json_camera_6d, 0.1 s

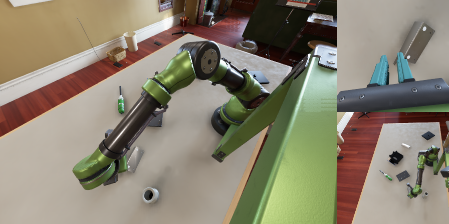R -191 196 439, -20 37 91, 95 -15 27, 22. Camera 537, 0 -59 -81
{"arm": {"position": [-0.191, 0.196, 0.439], "rotation": [-0.235, -0.916, 0.326, 0.951, -0.148, 0.271], "gripper": 0.022}}

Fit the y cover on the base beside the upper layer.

{"arm": {"position": [-0.193, 0.202, 0.438], "rotation": [-0.101, -0.927, 0.360, 0.985, -0.043, 0.167], "gripper": 0.022}}
